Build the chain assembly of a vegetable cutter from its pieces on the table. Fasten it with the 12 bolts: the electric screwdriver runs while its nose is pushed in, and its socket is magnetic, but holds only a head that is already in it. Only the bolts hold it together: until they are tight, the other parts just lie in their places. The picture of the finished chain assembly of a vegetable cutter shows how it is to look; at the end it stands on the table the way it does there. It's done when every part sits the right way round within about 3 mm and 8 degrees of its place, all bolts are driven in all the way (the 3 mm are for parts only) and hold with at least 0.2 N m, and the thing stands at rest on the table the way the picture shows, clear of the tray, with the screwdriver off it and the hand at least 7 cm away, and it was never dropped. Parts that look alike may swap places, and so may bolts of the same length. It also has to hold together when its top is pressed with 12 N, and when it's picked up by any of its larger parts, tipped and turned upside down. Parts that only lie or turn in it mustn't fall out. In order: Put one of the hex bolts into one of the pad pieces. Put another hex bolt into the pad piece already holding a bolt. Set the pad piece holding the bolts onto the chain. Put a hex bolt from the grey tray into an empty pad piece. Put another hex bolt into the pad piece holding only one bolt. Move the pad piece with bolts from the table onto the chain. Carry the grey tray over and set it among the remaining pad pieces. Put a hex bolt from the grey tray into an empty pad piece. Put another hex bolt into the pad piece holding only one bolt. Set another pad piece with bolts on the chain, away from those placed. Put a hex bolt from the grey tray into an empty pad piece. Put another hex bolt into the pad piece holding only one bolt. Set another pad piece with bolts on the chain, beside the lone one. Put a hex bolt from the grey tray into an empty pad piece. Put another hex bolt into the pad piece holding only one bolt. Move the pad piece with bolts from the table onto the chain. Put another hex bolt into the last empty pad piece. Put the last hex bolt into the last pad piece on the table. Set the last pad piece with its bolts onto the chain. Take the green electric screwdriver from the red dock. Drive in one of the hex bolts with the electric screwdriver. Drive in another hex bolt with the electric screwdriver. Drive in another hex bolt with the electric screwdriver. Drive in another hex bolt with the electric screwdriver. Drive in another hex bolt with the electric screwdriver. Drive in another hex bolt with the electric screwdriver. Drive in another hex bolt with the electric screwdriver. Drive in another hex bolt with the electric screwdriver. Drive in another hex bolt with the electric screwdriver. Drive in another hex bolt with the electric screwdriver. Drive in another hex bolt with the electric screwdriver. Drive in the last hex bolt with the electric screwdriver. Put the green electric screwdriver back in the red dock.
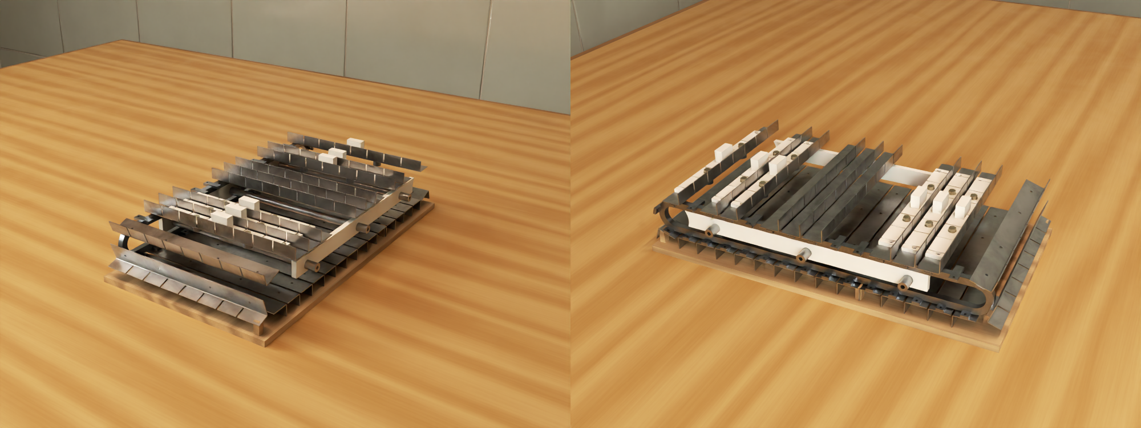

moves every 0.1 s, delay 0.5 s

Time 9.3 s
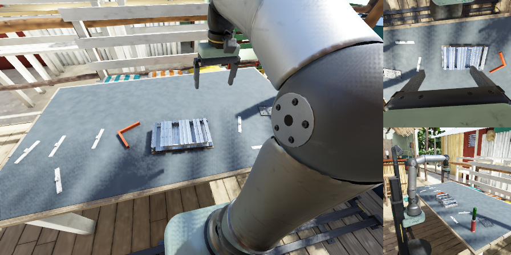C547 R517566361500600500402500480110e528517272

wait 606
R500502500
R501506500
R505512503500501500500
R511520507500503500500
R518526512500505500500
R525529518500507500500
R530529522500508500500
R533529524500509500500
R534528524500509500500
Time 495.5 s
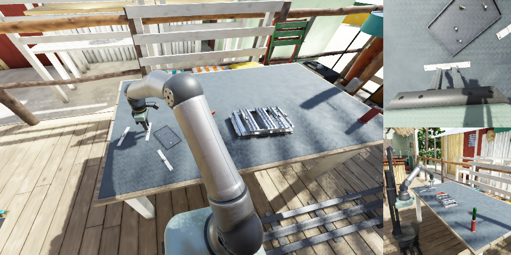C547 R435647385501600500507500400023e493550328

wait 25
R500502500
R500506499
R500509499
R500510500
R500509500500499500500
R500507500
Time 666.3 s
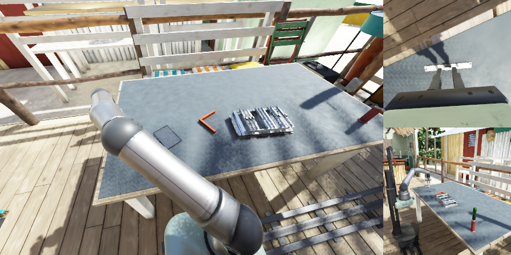C547 R402648376500600500510501600023e456568306

hold
R500500501500500500494
hold
hold
R500500499500500500494
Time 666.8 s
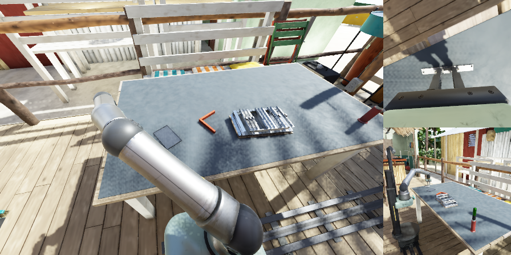C547 R402652376500600500510500600023e455569307

hold
hold
hold
hold
hold
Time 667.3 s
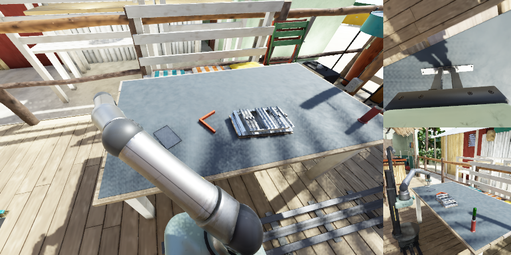C547 R402652376500600500510500600017e455569307

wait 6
R500499500
R500495500
R501489501500499500500
R504483501500498500500
R510481501500496500500
R520480502500491500500
R530482503500487500500
R537484503500484500500
R540487503499482499500
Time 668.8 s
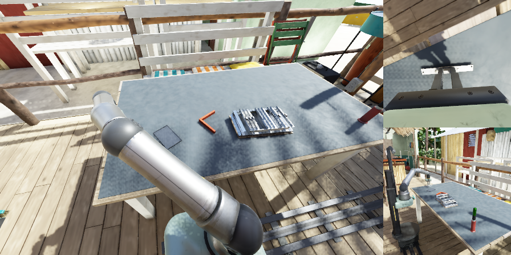C547 R402650376500600500509500600017e456568307

R541489505499482499500
R541491506500482500500e520478498
R542492506500482500500
R542492505500482500500
R542493504500481500500
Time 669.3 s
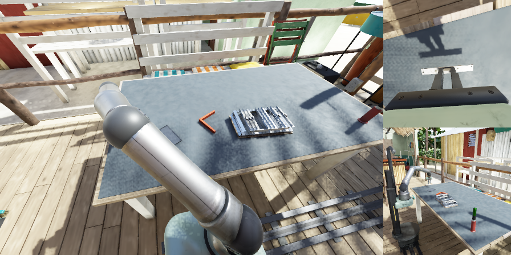C547 R417639378499600500486500599017e466553305

R542494504500481500500
R542495505500482499500
R542496505500482499500
R542496504500482500500
R542497504500482500500
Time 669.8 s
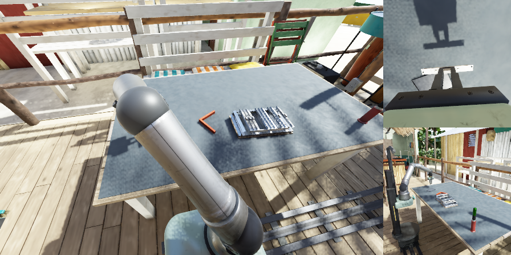C547 R438635381499600500456500590017e476544304

R542497505500481500500
R541497505500481499500
R541496505500482499500
R541495506500482500500
R542497506499481500500
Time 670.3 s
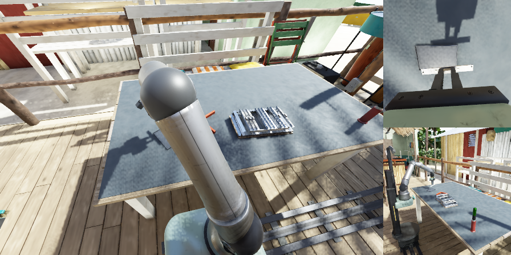C547 R461632383500600500427499569017e489536305

R541498504499481500500
R542498503500482500500
R543497504500482500500
R542498505500482499500
R542499506500482499500
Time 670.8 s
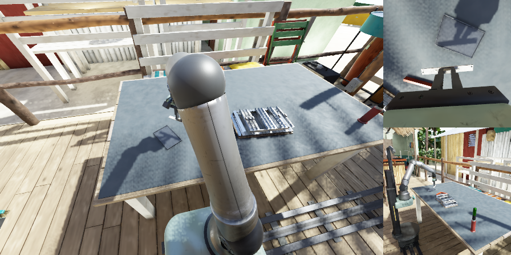C547 R487630387499600501406499535017e503531307

R542498505500481500500
R543498505500481500500e514501505
R543498505500481500500
R542498505500481500500
R542498505500482500500
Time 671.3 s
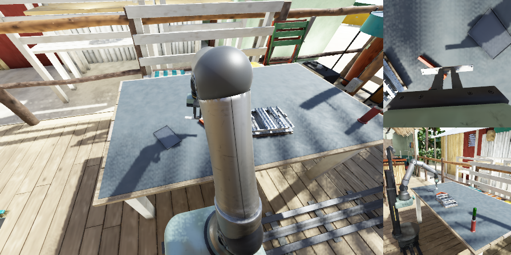C547 R508629389500600500400500504017e512529308

R541498504500482500500
R541499504500481500500
R542499504501481500500
R542500505501482499500
R542499506500482499500
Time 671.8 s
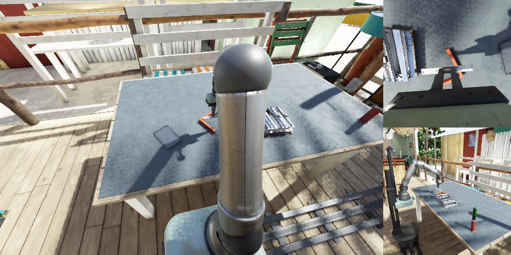C547 R534628392499600500406499465017e522530312

R541500507500481500500
R542500506500481500500
R542500504500482500500
R541500504500482500500
R542501504500482500500
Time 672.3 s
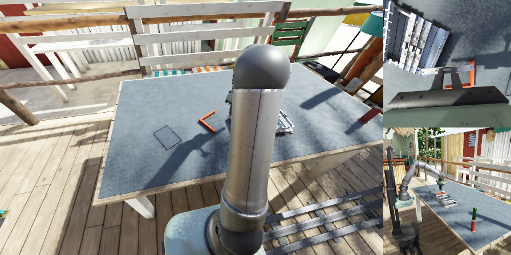C547 R555627394499600501422500437017e530531315

R542501505500481500500
R542501504500481500500
R541501504501482500500
R541501505501482500500e522515510
R540502505500482499500
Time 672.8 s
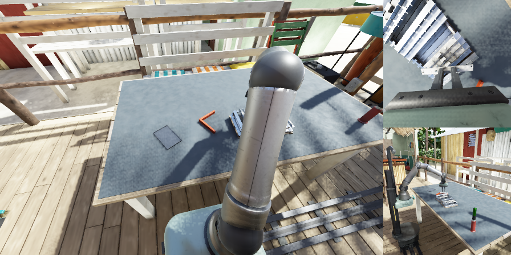C547 R580627397499600500453500412017e545537322

R539504505500482499500
R536505504500484500500
R529505504500487500500
R520505503501491500500
R510507501501496500500
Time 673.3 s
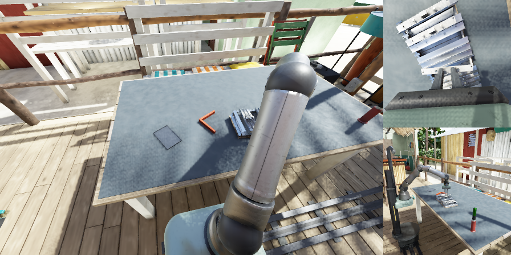C547 R603628400499600500487500401017e558546327

R504508500
hold
hold
hold
hold
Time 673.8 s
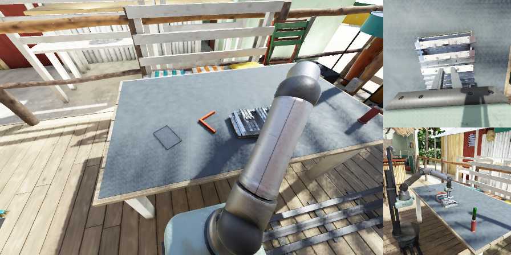C547 R618630402499600500511500401017e567553330

hold
R500500500500499500500
hold
hold
hold
hold
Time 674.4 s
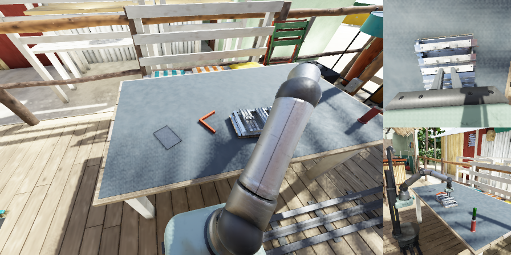C547 R619632402499600500511501401017e568554330

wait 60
R500501499
R501502499
R501504500
R500506500
R500505500
R500504500
R500505500
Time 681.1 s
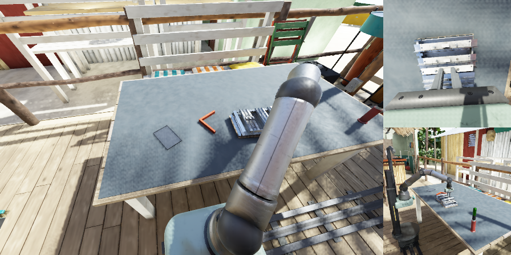C547 R620633402499600500512501401017e568554330

R500505500
R500505500
R500505500
R500505500
R500504500
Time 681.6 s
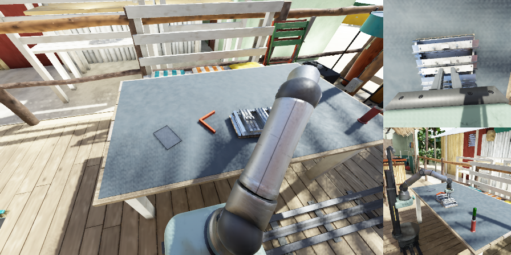C547 R620635402499600500512501401017e568555331

R500503500
R500503500
R500503500
R499502500
R500502500
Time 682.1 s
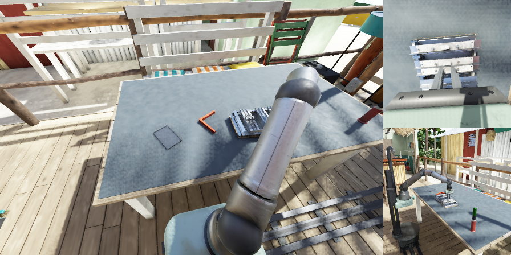C547 R620638402499600500512500401017e568555331

hold
hold
hold
hold
hold
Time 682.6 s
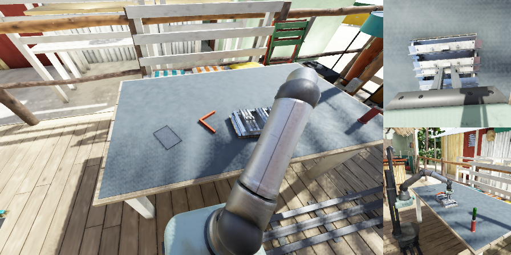C547 R620639402500600501512501401017e568556331

hold
hold
hold
hold
hold
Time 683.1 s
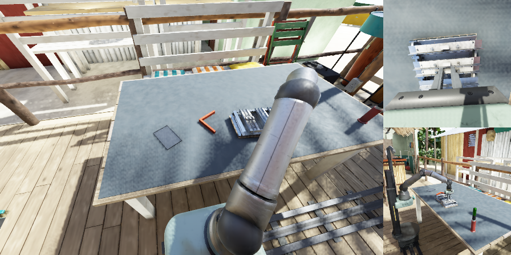C547 R620639402499600501512501401017e568556331

hold
hold
hold
hold
hold
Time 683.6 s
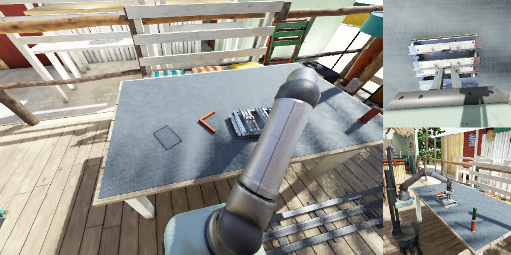C547 R620639402499600501512501401017e568556331

hold
hold
hold
hold
hold
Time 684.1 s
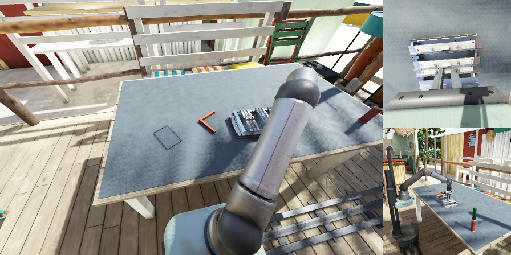C547 R620639402499600501512501401017e568556331

hold
hold
hold
hold
hold
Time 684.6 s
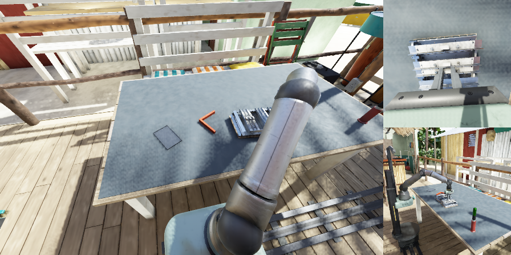C547 R620639402499600501512501401017e568556331

hold
hold
hold
hold
hold
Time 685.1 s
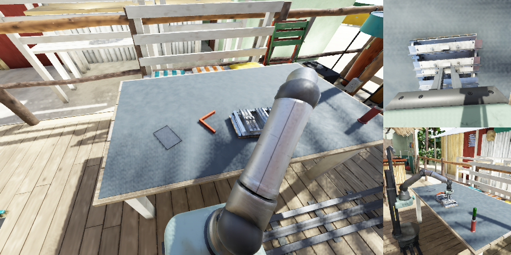C547 R620639402499600501512501401017e568556331

hold
hold
hold
hold
hold
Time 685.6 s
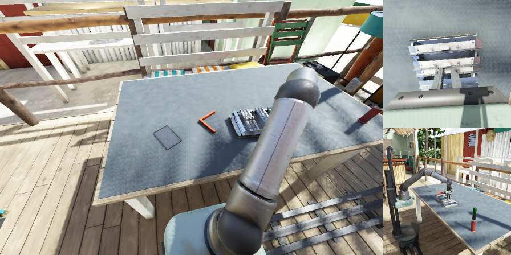C547 R620639402499600501512501401017e568556331

hold
hold
hold
hold
hold
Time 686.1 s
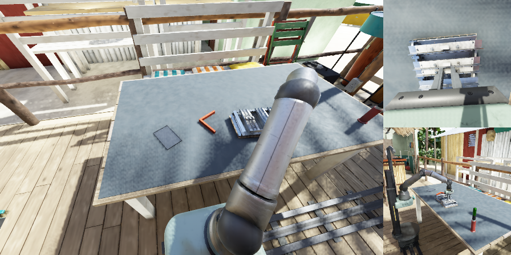C547 R620639402499600501512501401017e568556331

hold
hold
hold
hold
hold
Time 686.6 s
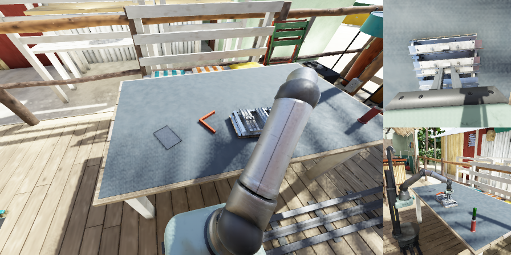C547 R620639402499600501512501401017e568556331

hold
hold
hold
hold
hold
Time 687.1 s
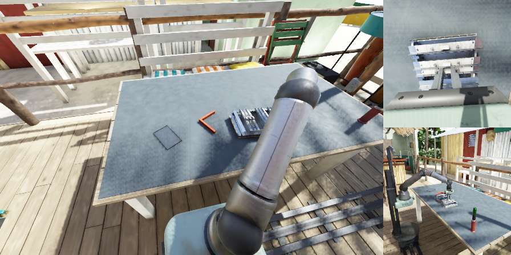C547 R620639402499600501512501401017e568556331

hold
hold
hold
hold
hold
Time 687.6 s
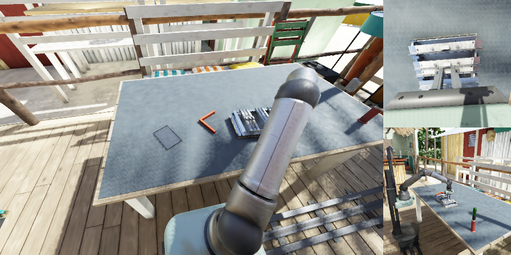C547 R620639402499600501512501401017e568556331

hold
hold
hold
hold
hold
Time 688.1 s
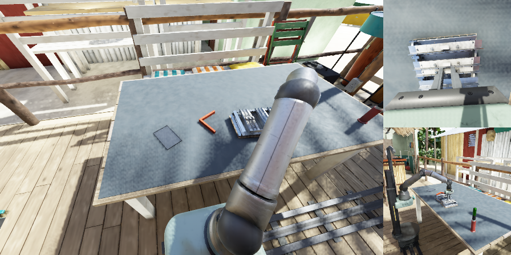C547 R620639402500600501512501401017e568556331

hold
hold
hold
hold
hold
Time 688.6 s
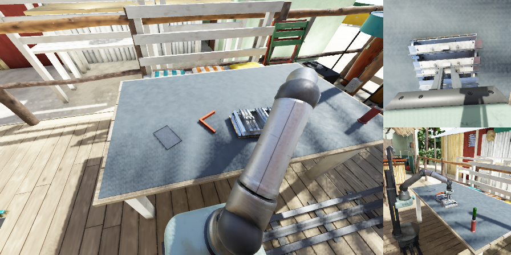C547 R620639402499600501512501401017e568556331

hold
hold
hold
hold
hold
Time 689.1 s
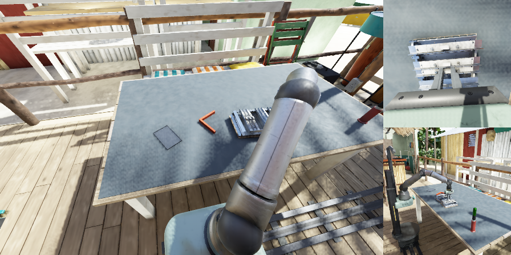C547 R620639402500600501512501401017e568556331

hold
hold
hold
hold
hold
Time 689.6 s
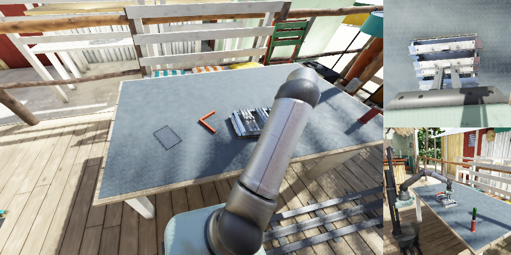C547 R620639402500600501512501401017e568556331

hold
hold
hold
hold
hold
